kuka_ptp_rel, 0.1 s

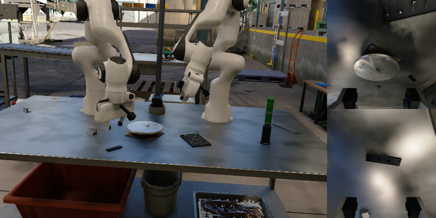R joints 16 26 7 118 -8 40 -28, 595 -132 869, -4 -6 -100, 84 -55 0, 58. L joints 31 -16 1 164 40 24 -83, 383 154 948, 6 -33 -94, 99 17 0, 58. Camera 1883 149 1309, -96 -6 -27, -7 100 4

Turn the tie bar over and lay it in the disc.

R: PTP_REL {A1 0.76, A2 0.13, A3 -0.86, A4 0.10, A5 0.70, A6 -0.52, A7 4.48}
R: GRIP(51.6)
